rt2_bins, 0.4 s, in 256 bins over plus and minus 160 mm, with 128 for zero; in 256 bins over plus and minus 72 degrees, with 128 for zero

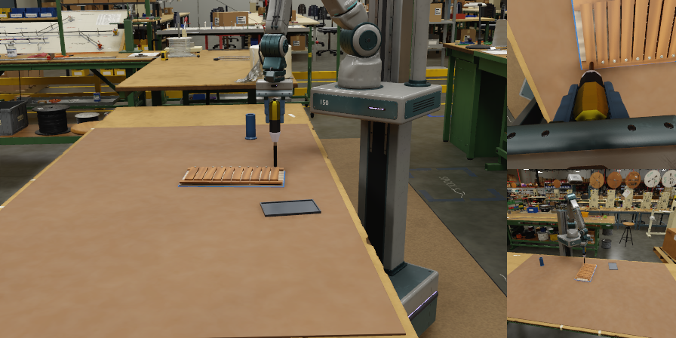R 419 -85 178, 0 0 -100, 58 -81 0, 33. Base. Camera 1824 1027 547, -73 -62 -28, -65 76 -2

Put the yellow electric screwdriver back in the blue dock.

0 116 113 160 128 128 120 201 128 128 128
